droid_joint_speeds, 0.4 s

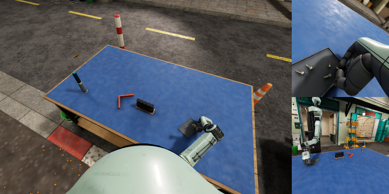R joints 59 14 79 24 -63 -28, 460 -431 3, 8 12 -99, 84 -55 0, 1, tips 22 42 129, 24 71 131, 8 53 89, -13 49 80. Torso joints 677. Base. Camera 104 -7 890, 61 -6 -79, -10 -100 0

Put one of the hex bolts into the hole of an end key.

[0.00, -0.01, 0.01, 0.00, 0.00, 0.00, 0.99, 0.000, 0.000, 0.000, 0.000, 0.000, 0.000, 0.000, 0.000, 0.000, 0.000, 0.000, 0.000, 0.000, 0.000, 0.000, 0.000]
